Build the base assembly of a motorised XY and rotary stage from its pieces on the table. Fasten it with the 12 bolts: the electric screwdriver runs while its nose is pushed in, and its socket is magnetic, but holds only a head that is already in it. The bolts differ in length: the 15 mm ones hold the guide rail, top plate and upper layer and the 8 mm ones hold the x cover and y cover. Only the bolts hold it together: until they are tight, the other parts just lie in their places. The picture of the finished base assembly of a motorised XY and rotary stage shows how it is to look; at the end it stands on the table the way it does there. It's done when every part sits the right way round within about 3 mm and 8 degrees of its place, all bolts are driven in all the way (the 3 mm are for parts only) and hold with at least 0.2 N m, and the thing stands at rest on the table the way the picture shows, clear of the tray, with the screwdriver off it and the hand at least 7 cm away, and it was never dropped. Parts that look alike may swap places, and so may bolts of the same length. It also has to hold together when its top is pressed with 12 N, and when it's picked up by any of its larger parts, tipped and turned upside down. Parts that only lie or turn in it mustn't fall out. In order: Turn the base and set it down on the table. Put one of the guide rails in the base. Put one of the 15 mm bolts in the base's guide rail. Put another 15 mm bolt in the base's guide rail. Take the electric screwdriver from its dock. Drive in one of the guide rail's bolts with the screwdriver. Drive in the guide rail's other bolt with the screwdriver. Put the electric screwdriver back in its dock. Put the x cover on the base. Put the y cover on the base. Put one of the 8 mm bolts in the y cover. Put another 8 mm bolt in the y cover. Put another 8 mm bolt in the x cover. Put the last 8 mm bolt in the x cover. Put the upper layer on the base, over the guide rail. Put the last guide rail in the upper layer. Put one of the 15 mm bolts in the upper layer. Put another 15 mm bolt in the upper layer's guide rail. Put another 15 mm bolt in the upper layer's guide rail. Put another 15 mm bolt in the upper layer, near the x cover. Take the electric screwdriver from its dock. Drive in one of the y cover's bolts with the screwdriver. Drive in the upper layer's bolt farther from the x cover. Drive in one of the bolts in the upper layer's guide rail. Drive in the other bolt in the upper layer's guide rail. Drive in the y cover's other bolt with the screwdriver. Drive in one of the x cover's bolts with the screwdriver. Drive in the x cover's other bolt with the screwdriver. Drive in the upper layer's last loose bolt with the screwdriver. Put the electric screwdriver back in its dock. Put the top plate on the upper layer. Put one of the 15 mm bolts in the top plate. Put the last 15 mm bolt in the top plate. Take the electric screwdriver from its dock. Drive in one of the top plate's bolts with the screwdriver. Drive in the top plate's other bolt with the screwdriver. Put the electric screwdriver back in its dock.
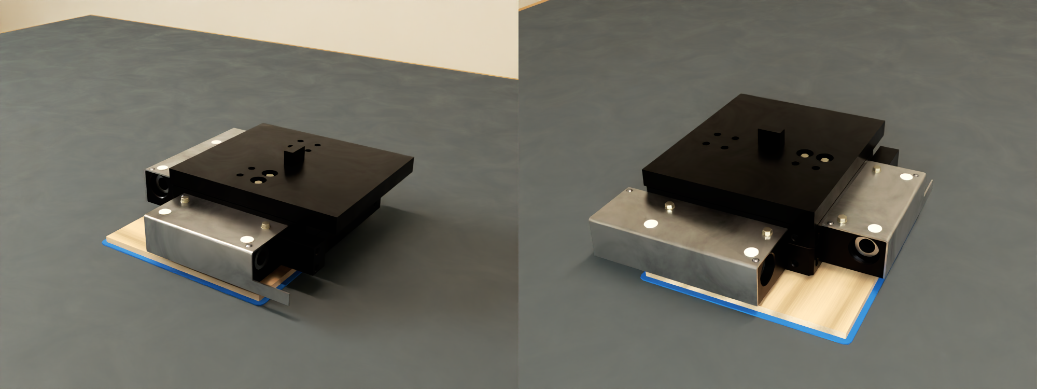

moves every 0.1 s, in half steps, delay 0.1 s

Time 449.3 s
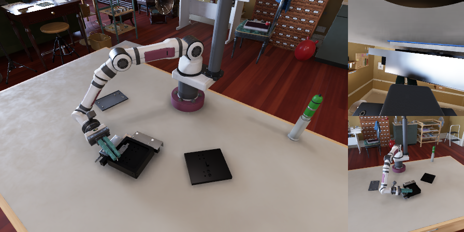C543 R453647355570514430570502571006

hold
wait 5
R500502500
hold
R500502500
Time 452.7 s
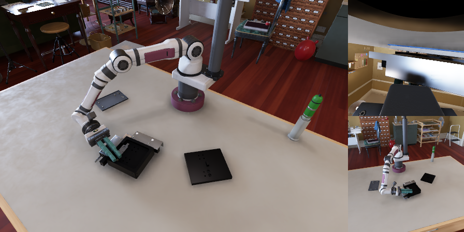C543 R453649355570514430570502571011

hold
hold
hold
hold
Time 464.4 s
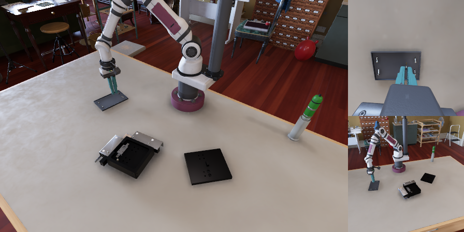C543 R427652457502600497580500560006

R526478400471502480500
R529482391466502477500
R528484387464504478500
R527484385461506476500
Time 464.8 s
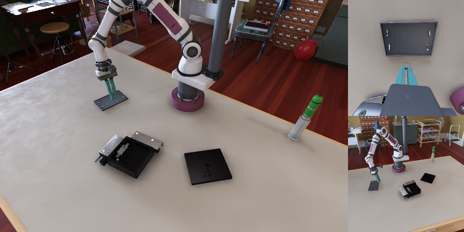C543 R433648435517596476581500558006

R527486385458506473500
R529484384456506474500
R530482386454506474500
R530482386454506472500
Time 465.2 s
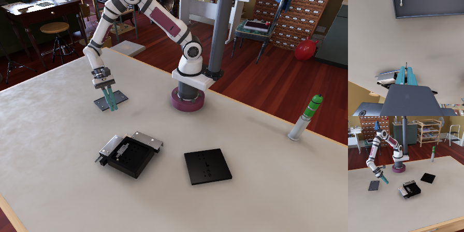C543 R439645410532580449584501555006

R532482386453506470500
R531482388453508470500
R529482391456508472500
R527480391456508474500
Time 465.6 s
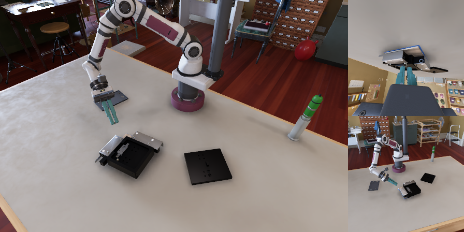C543 R445641386544552427586500551006

R528482393458508473500
R527486396459508475500
R522494409464508480500
R515508433475508487500
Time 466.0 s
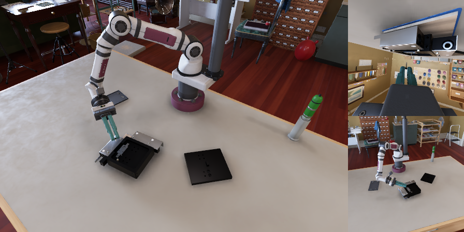C543 R451638365547522414588499548006

R510522459485506492500
R504530480
R500530494
R498522499
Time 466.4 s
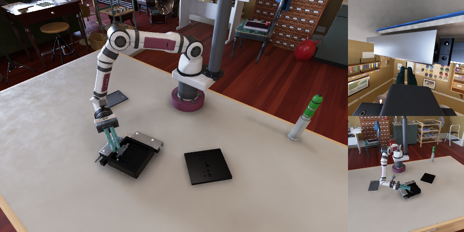C543 R452644359546514412589499546006

R498512499
hold
hold
hold
hold
